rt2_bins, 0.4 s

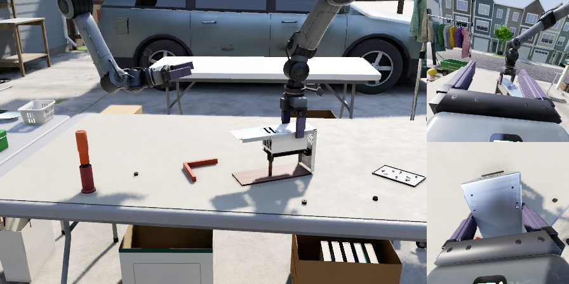R 435 -156 158, -1 1 -100, -58 -82 0, 91. L 322 205 353, 56 -80 21, -82 -57 0, 94. Base. Camera -823 -770 642, 74 57 -36, 60 -80 -2

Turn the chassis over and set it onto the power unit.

0 128 128 128 128 128 128 0 128 128 128 128 128 128 0 128 128 128
